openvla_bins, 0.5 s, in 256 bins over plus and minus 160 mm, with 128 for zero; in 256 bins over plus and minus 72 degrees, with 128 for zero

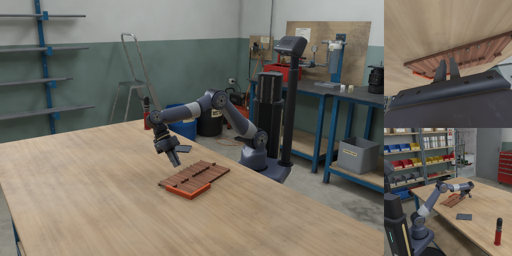R -68 160 1531, 45 89 -9, 61 -24 76, 11. Base. Camera 660, 0 -95 -30

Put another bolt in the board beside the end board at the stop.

124 91 177 126 107 142 19 128 128 128
